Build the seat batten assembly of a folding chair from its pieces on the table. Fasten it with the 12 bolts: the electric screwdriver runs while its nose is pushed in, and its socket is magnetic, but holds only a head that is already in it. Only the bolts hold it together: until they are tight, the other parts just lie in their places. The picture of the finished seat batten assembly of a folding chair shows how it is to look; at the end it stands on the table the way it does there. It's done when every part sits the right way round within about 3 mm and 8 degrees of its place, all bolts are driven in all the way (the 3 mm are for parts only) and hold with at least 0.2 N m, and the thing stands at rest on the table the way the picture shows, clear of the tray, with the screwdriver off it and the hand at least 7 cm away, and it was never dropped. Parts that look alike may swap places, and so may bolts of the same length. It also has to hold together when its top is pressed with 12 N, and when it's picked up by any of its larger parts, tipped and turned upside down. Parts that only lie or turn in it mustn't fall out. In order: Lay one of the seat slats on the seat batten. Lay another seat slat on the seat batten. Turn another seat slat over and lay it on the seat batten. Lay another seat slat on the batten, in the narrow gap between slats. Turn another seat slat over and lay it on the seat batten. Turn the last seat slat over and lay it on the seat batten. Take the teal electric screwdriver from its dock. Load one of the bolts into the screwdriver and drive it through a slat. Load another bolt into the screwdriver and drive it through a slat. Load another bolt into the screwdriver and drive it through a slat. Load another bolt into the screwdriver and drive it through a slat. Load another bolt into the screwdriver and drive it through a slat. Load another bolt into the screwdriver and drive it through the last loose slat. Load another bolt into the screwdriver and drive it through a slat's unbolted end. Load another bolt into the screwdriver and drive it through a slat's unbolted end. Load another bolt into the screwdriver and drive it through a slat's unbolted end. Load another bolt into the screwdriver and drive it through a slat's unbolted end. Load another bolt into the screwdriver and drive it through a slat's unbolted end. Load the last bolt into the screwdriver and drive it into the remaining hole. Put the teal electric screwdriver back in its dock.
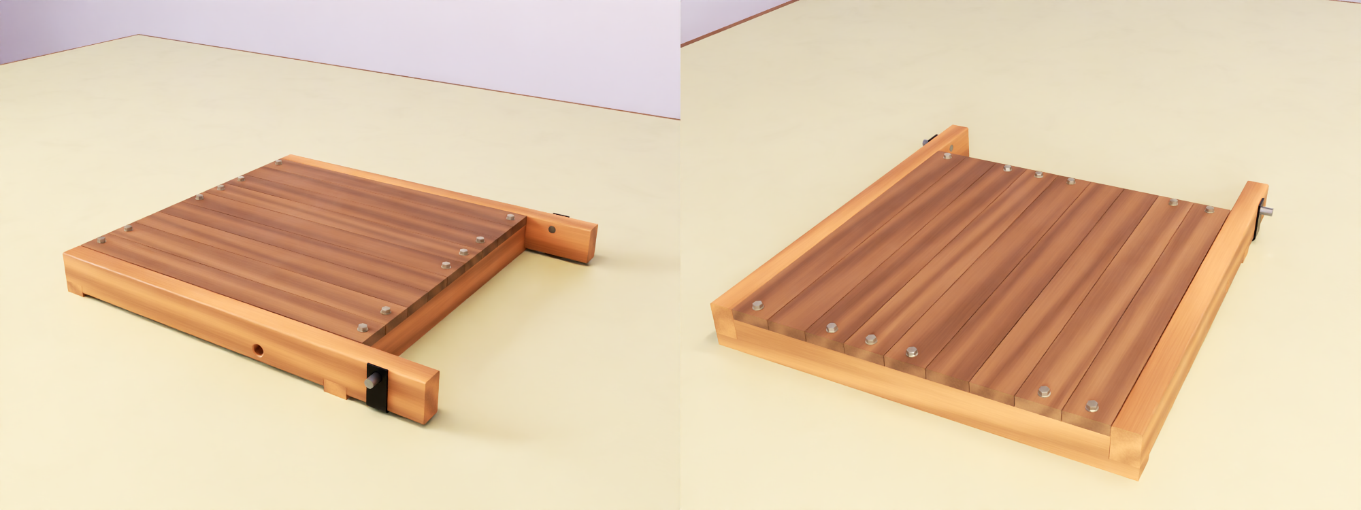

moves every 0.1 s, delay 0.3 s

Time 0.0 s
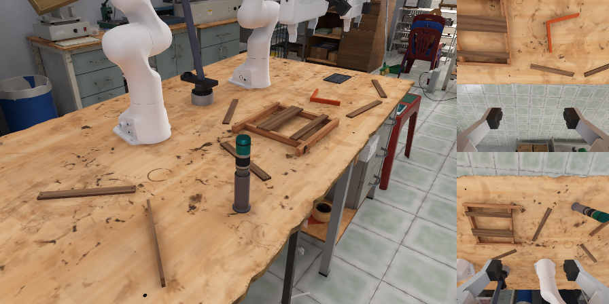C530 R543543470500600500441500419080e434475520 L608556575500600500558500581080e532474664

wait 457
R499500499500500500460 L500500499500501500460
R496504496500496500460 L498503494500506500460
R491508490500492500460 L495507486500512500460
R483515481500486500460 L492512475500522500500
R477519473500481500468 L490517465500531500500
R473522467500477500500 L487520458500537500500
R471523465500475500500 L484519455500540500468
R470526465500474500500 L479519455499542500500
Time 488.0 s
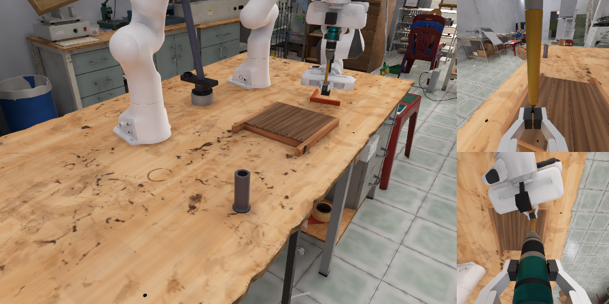C530 R587561556500600500581500441036e473489524 L586606555464509407407500536002e572492639

L502497499
hold
L501498501
L500499503
L499498503
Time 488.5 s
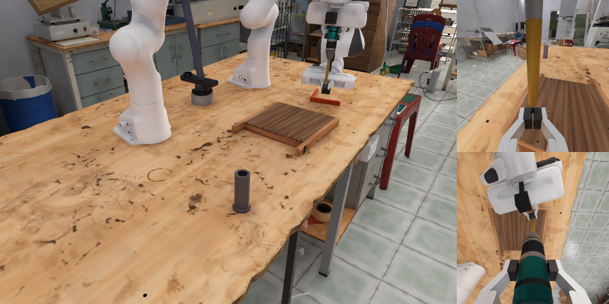C530 R587561556500600500581500441036e473489524 L586604555464509407407499536002e571491640

L497498502
L497498499
L498498497
L500498495
L502498496
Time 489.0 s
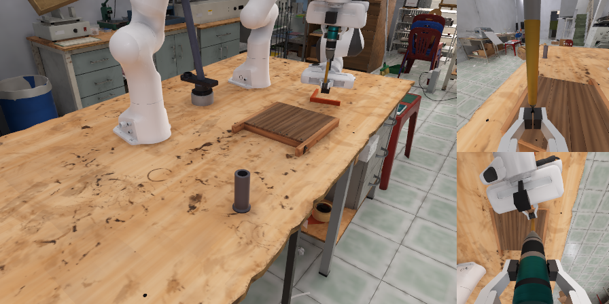C530 R587560556499600500581501441036e473489524 L586604556465509407407499535002e571490640

L503498498
L503498501
L502498503
L500497503
L499497501
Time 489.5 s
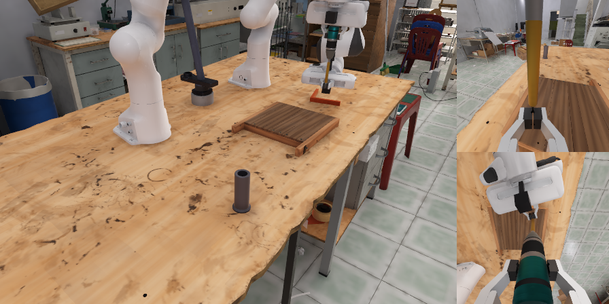C530 R587560556500600499581499441036e473489524 L586604554464509407407500536002e571491640

L498496499
L499496499
L499495499
hold
L500499500
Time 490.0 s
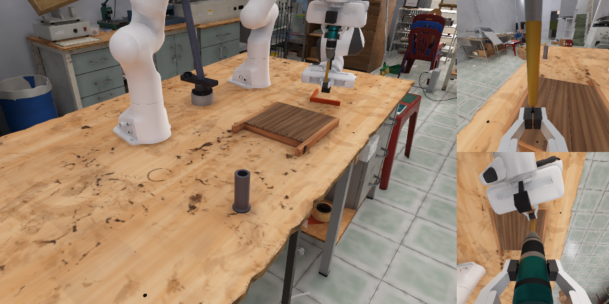C530 R587560556500600500581500441036e472489524 L586603555464509407407499536002e570490640

L500503501
L500505500
hold
hold
hold
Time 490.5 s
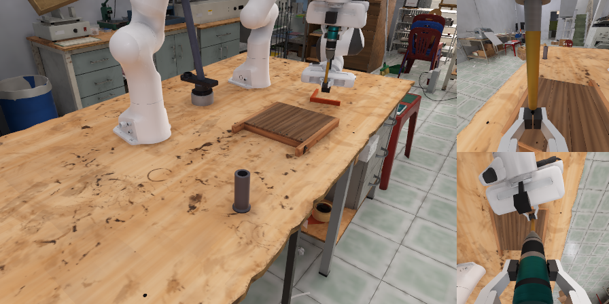C530 R587561556500600500581500441036e473489524 L586603555464509407407500536002e570490640

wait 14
L500500501500500500515
L500501501500500500508
L500501500
hold
hold
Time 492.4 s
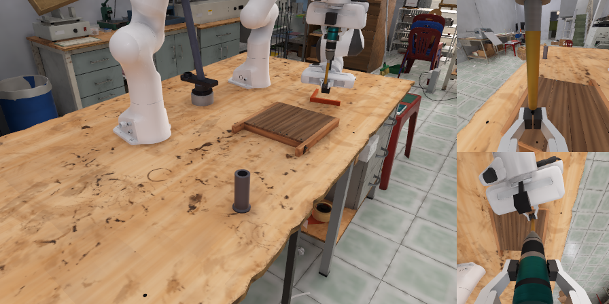C530 R587561556500600500581500441036e473489524 L586604555464509407407500536007e571490640

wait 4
L502501505
L505503512
R498496499 L510506523501499500500
R495491498 L514508533503498501500
R484492496 L518508542508495502500
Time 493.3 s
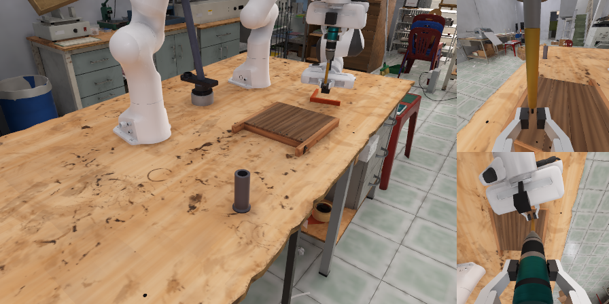C530 R587561556500600500581500441036e473489524 L586604555464509407407500536010e571490640

R470500492 L521508548513492503500
R459507488 L522507550516491503500
R454510485 L522508550518490503500
R451511484 L522507549519489503500
R449513484 L521507549519489503500
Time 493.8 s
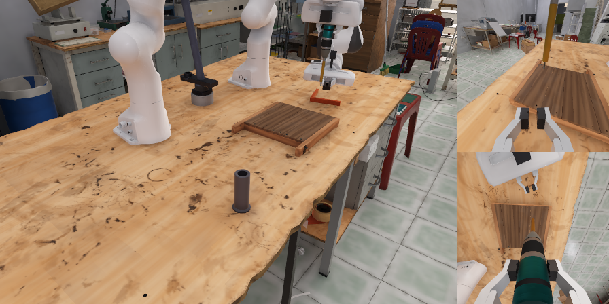C530 R580560554500600500581500441036e466485524 L594608574471518406404494529010e570488647

R449512484 L521507550520489503500
R449510486 L522507552520489503500
R449509486 L523507553519489503500
R449510486 L522508553519489504500
R450510486 L522508552520489504500
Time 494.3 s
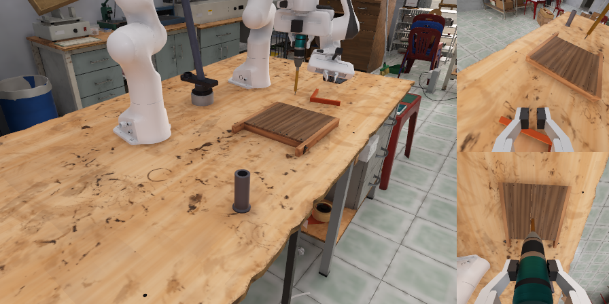C530 R555566546500600500581500441036e443476527 L604612600486547413402481506010e561481656

R450510487 L521507551520489503500
R452511488 L521506550520489503500
R456512489 L521506550520489503500
R468516493 L523506550520489503500
R484521496 L525506550519489503500
